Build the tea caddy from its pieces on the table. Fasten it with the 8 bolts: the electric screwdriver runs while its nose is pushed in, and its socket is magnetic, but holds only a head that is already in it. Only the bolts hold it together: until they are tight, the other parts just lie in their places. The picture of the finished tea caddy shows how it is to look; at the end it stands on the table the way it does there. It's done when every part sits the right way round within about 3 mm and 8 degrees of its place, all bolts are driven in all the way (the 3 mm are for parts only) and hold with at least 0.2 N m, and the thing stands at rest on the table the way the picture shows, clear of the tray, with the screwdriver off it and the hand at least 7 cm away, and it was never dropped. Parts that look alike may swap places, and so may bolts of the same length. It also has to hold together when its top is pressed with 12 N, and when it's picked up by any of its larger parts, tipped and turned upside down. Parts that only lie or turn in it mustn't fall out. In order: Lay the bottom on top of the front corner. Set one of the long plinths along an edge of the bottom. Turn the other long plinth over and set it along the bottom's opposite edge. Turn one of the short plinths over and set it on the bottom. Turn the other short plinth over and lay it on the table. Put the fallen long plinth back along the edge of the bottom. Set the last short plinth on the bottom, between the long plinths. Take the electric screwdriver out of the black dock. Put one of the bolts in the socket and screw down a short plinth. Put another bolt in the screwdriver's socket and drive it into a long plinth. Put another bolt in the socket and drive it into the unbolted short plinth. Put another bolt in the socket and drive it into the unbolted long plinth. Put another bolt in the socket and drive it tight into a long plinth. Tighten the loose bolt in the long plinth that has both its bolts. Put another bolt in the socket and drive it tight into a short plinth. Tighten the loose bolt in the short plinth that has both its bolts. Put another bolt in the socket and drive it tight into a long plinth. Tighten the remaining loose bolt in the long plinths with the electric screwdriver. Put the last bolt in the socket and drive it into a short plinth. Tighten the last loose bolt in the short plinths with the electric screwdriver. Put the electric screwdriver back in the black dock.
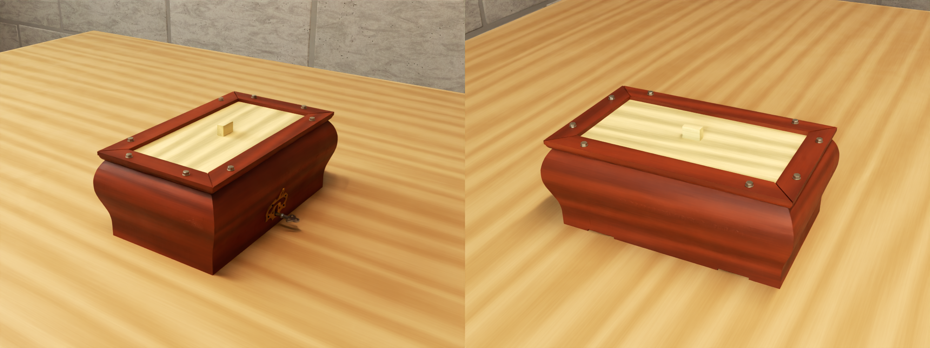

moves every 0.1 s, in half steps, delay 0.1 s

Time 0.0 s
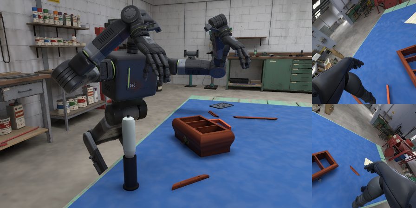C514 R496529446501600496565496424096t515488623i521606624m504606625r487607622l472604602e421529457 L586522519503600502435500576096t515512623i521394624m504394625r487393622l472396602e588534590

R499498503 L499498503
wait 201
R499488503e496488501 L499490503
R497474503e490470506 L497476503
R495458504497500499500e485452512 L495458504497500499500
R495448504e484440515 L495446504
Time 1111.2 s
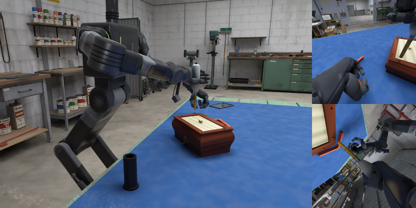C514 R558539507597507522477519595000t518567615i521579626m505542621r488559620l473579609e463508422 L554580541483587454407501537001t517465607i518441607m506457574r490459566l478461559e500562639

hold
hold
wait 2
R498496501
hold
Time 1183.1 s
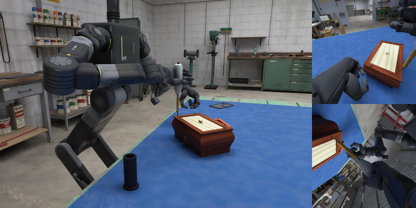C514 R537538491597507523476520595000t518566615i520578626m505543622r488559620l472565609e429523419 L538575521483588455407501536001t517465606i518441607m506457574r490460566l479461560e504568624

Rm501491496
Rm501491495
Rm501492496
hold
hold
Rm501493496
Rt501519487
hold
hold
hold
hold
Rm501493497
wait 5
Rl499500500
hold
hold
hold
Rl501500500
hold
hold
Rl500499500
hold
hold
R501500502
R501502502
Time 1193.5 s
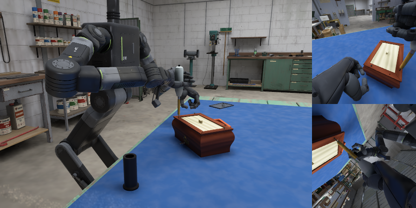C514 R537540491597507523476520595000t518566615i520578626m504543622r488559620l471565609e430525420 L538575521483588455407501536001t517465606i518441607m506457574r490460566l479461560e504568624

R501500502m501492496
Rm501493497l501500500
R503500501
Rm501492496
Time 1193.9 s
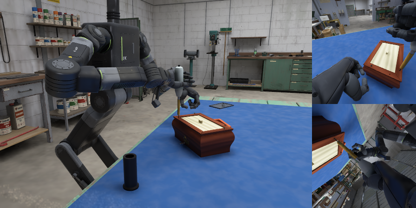C514 R538541491597507523476520595000t518566615i520578626m504543622r488559620l472565609e430525420 L538575521483588455407501536001t517465606i518441607m506457574r490460566l479461560e504568624

hold
Rl500499500
R499500503
hold
hold
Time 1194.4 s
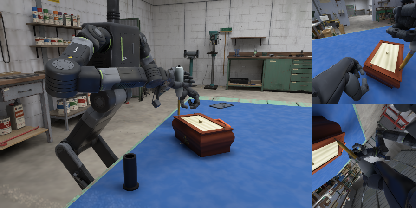C514 R538541492597507523476520595000t518566615i520578626m504543622r488559620l471565609e430526420 L538575521483588455407501536001t517465606i518441607m506457574r490460566l479461560e504568624

R498498501
hold
R497500499
R499500498
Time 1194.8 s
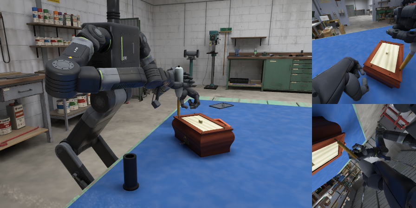C514 R537541492597507523476520595000t518566615i520578626m504543622r488559620l471565609e429526420 L538575521483588455407501536001t517465606i518441607m506457574r490460566l479461560e504568624

hold
R503498501m501492495
hold
hold
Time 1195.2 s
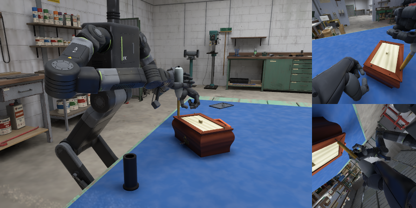C514 R537542491597507523476520595000t518566615i520578626m505542622r488559620l471565609e429526420 L538575521483588455407501536001t517465606i518441607m506457574r490460566l479461560e504568624

R501500502
Rm501493497
Rl501500500
hold
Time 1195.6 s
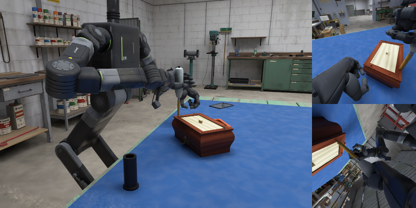C514 R538542492597507523476520595000t518566615i520578626m504542622r488559620l471565609e430526420 L538575521483588455407501536001t517465606i518441607m506457574r490460566l479461560e504568624

hold
hold
Rm501492495l500499499
hold
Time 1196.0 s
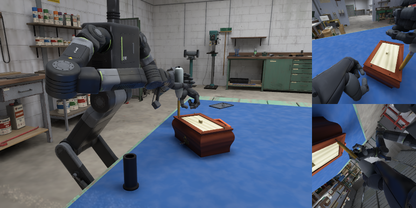C514 R538542492597507523476520595000t518566615i520578626m504543622r488559620l472565609e430526420 L538575521483588455407501536001t517465606i518441607m506457574r490460566l479461560e504568624

hold
hold
Rm501493497l500501500
hold
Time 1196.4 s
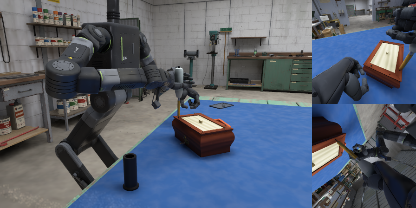C514 R538542492597507523476520595000t518566615i520578626m505542621r488559620l472565608e430526420 L538575521483588455407501536001t517465606i518441607m506457574r490460566l479461560e504568624

hold
Rt500519488m501492496
hold
Ri501495500
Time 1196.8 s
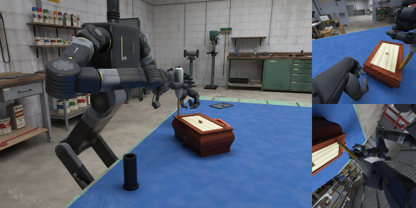C514 R538542492597507523476520595000t517565617i520578626m504543622r488559620l472566608e430526420 L538575521483588455407501536001t517465606i518441607m506457574r490460566l479461560e504568624

Rt501521486
hold
hold
Rt501520486
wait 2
Rt501519488
hold
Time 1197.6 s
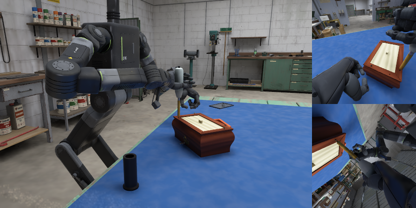C514 R538542492597507523476520595000t518565616i521578626m505543622r488559620l472566608e430526420 L538575521483588455407501536001t517465606i518441607m506457574r490460566l479461560e504568624

hold
Rt501521486
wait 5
Rt502520486
hold
hold
Rt501518488m501491495
hold
hold
hold
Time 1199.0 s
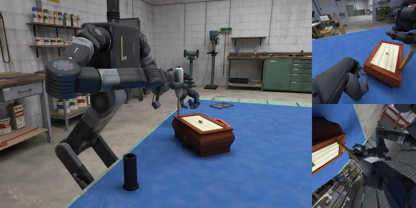C514 R538542492597507523476520595000t518566615i521578626m504542622r488559620l472566608e430526420 L538575521483588455407501536001t517465606i518441607m506457574r490460566l479461560e504568624

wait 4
Ri499495500
hold
hold
hold
R501500502
R501502502
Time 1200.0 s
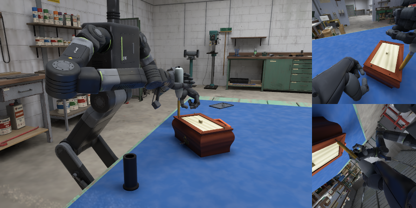C514 R538542492597507523476520595000t518566615i520578626m504542622r488559620l472566608e430526420 L538575521483588455407501536001t517465606i518441607m506457574r490460566l479461560e504568624

R501504502m501491495
R500504500
hold
Rm501492495
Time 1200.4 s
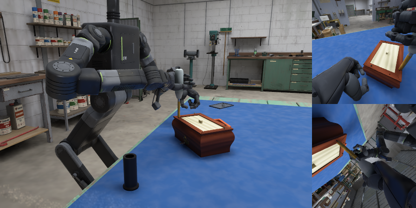C514 R538543492597507523476520595000t518566615i520578626m505542622r488559620l472566608e429527420 L538575521483588455407501536001t517465606i518441607m506457574r490460566l479461560e504568624

R499498503
hold
R499500503
R498500501
hold
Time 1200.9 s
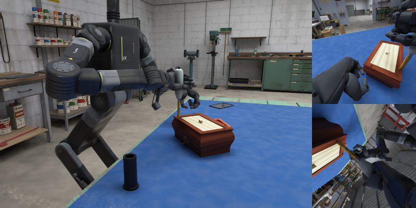C514 R538543492597507523476520595000t518566615i520578626m505542621r488559620l472566608e429527420 L538575521483588455407501536001t517465606i518441607m506457574r490460566l479461560e504568624

R499498498i501495500
hold
R502498499m501493497
R503498501
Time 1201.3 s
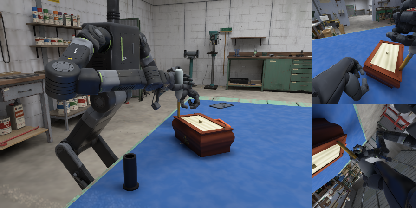C514 R537543491597507523476519595000t518566615i521578626m505542621r488559620l472566608e429527420 L538575521483588455407501536001t517465606i518441607m506457574r490460566l479461560e504568624

R503498501
hold
R501498504
R500498504
